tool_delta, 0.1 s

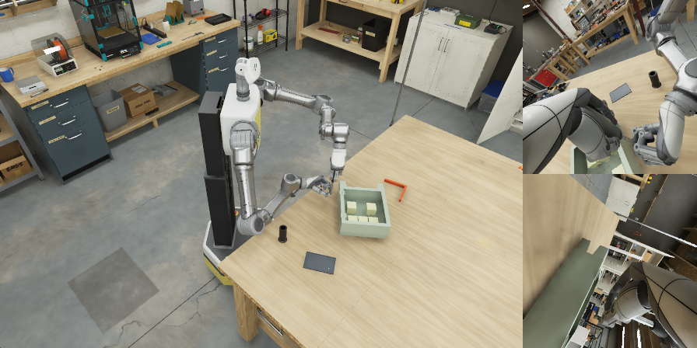R 349 1398 1363, 80 26 -54, 57 -4 82, 0, tips 19 45 122, 20 56 123, 7 48 69, -11 46 61. L 346 1273 1364, 3 100 7, 14 -7 99, 21, tips 16 -31 133, 26 -68 134, 7 -70 134, -11 -46 60. Base. Camera 1554, -1 68 74, 100 1 0

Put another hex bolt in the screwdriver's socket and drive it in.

R498501500500500500500t502504499i501496498m500500500r500500500 L500500499500500500485t492466485i497512496m499518491r500501500
